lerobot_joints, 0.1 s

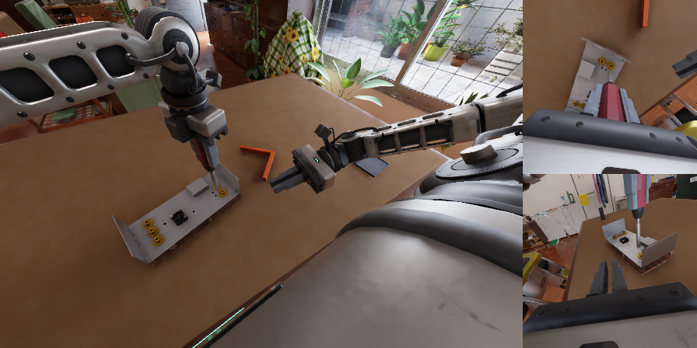R joints 31 94 -72 122 -3 45 -128, 290 -205 123, 18 96 -23, 98 -18 0, 9. L joints 97 -2 -88 81 -83 93 17, 399 -92 185, 0 0 -100, -91 -41 0, 28. Torso joints 347. Base. Head -33 50. Camera 105 -42 455, 54 -35 -77, -55 -84 0
{"right_j1.pos": 31.5, "right_j2.pos": 94.2, "right_j3.pos": -72.0, "right_j4.pos": 121.9, "right_j5.pos": -3.2, "right_j6.pos": 45.3, "right_j7.pos": -127.5, "right_grip.pos": 8, "left_j1.pos": 97.0, "left_j2.pos": -2.1, "left_j3.pos": -87.9, "left_j4.pos": 80.7, "left_j5.pos": -83.5, "left_j6.pos": 93.1, "left_j7.pos": 17.1, "left_grip.pos": 26, "t1.pos": 346.6, "forward.pos": 0.0, "left.pos": 0.0, "turn_left.pos": 0.0, "pan.pos": -33.1, "tilt.pos": 49.9}

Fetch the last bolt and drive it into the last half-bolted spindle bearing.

{"right_j1.pos": 31.2, "right_j2.pos": 94.2, "right_j3.pos": -72.4, "right_j4.pos": 120.8, "right_j5.pos": -3.0, "right_j6.pos": 46.5, "right_j7.pos": -128.3, "right_grip.pos": 9, "left_j1.pos": 96.2, "left_j2.pos": -2.2, "left_j3.pos": -88.5, "left_j4.pos": 80.4, "left_j5.pos": -84.3, "left_j6.pos": 92.3, "left_j7.pos": 16.8, "left_grip.pos": 0, "t1.pos": 346.7, "forward.pos": 0.0, "left.pos": 0.0, "turn_left.pos": 0.0, "pan.pos": -33.0, "tilt.pos": 49.9}
